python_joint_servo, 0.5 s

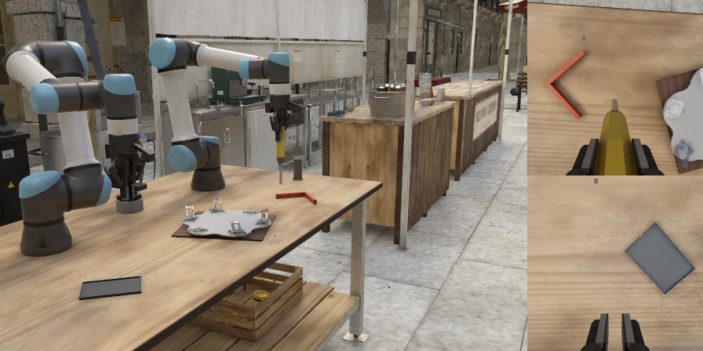R joints -23 -19 122 104 90 -23, 429 -430 232, 0 0 -100, 0 -100 0, 12. L joints -3 -9 109 101 89 0, 488 305 278, 2 -1 -100, 6 -100 2, 29. Camera 1423 -1412 576, -49 84 -23, 86 50 -2
right.servo_j([-0.397, -0.324, 2.136, 1.812, 1.572, -0.394])
right.gripper.move(0.012)
left.servo_j([-0.055, -0.163, 1.901, 1.756, 1.555, 0.002])
left.gripper.move(0.029)

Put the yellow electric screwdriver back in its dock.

right.servo_j([-0.396, -0.324, 2.136, 1.812, 1.573, -0.393])
left.servo_j([-0.356, -0.297, 1.976, 1.684, 1.557, -0.299])
left.gripper.move(0.015)
